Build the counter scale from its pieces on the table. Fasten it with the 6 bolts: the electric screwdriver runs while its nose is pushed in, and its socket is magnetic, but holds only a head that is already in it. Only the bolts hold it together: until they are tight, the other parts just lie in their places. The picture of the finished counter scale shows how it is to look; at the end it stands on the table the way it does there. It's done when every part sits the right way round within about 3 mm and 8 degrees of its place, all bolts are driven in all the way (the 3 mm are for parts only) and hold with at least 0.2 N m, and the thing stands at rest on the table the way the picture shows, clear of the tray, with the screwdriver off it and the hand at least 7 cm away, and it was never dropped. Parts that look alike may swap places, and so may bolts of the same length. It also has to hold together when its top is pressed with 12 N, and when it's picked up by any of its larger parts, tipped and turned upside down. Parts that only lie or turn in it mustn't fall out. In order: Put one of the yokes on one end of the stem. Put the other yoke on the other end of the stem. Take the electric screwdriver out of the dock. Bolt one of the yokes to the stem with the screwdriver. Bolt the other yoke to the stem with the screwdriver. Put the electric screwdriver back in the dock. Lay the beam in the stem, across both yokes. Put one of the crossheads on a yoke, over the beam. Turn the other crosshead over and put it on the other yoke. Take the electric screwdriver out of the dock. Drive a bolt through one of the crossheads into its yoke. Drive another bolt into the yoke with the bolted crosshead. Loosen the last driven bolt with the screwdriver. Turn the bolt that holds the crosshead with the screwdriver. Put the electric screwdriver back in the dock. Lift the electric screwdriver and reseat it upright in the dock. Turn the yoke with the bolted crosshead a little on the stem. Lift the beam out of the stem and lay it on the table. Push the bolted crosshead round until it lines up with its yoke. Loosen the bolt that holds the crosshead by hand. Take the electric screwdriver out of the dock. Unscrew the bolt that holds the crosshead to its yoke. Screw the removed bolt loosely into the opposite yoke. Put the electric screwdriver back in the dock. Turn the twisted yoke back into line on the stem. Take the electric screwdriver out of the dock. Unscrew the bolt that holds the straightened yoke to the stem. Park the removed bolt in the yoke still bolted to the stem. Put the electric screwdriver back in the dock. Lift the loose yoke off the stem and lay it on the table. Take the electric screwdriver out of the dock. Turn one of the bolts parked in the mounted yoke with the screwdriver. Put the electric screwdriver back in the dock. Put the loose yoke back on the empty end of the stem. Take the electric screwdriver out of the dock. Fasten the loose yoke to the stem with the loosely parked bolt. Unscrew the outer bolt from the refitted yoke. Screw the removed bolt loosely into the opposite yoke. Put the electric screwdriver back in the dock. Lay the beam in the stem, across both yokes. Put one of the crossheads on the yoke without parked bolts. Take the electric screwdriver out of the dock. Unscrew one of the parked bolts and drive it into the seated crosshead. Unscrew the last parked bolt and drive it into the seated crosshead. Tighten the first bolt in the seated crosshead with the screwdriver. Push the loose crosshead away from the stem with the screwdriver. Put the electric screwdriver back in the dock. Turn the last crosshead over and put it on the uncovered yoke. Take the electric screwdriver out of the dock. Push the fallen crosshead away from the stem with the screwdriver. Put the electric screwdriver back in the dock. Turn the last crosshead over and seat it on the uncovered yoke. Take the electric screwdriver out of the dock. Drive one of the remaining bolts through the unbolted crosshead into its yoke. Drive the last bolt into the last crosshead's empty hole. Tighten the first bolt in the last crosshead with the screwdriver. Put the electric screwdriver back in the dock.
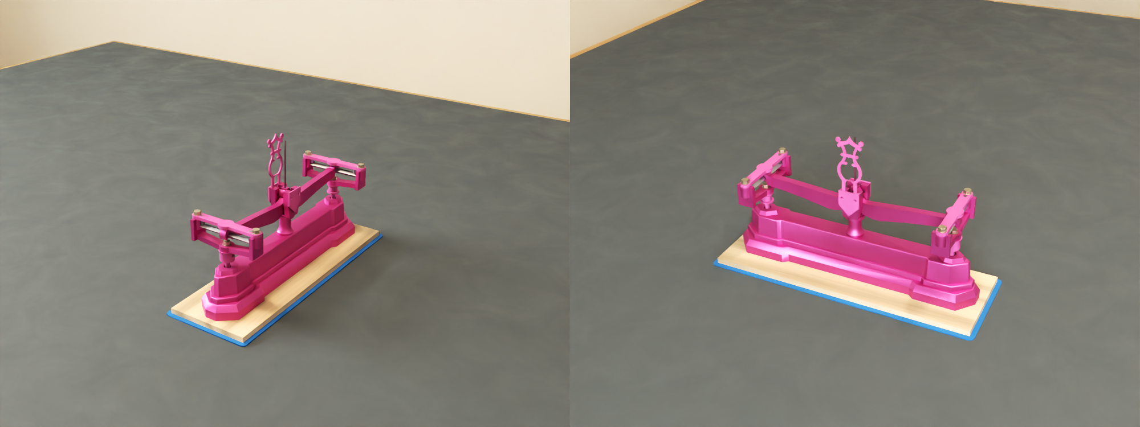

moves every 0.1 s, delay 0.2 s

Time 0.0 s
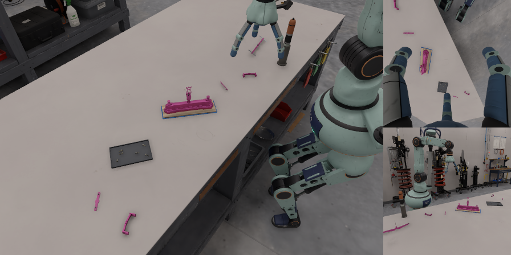C546 R548625453500600500493500400142t500418647i571541647m429541647e633548466

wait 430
R500501500
Re499493500
Re497487499
Re497484499
Re496484499
Re496483499
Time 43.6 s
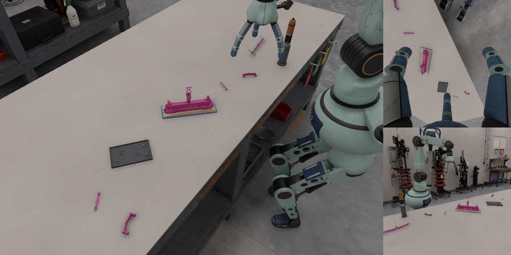C546 R548625453500600500493500400142t500418647i571541647m429541647e632544465

Re496484499
R500500500e496486499
R500499500
hold
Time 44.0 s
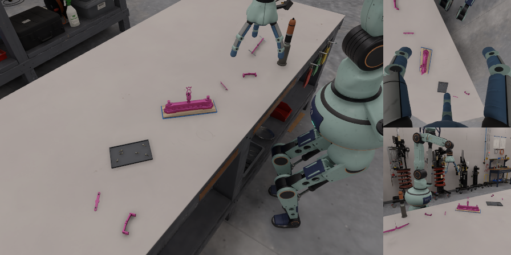C546 R548625453501600500493500400142t500418647i571541647m429541647e630537465

hold
hold
hold
hold
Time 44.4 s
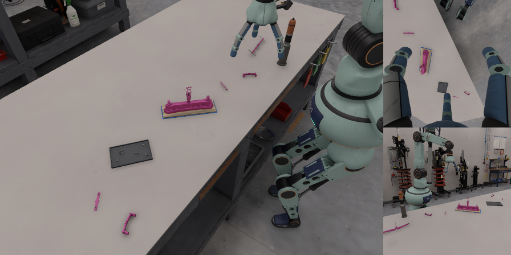C546 R548625453500600500493500400142t500418647i571541647m429541647e630536465

R500500500
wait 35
B500501498
B500503491
B500508478
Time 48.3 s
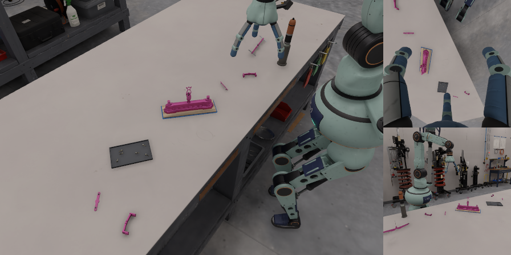C546 R548625453500600500492500400142t500418647i571541647m429541647e630536465

B500513464
B500518451
B501522442
B501525434
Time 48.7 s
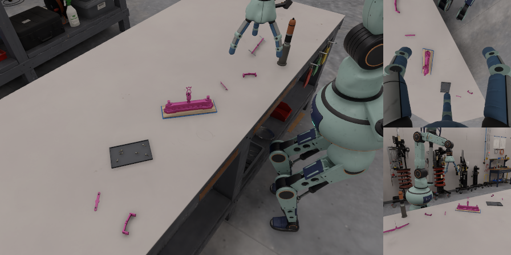C546 R547625456500600500484500401142t500418647i571541647m429541647e630536460

B501526430
B502526428
B502525429
B501524432
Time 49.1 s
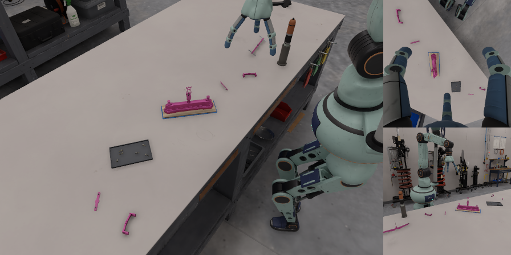C546 R546625463500600500464500407142t500418647i571541647m429541647e627536450

B501522439
B501519448
B500515459
B500511470
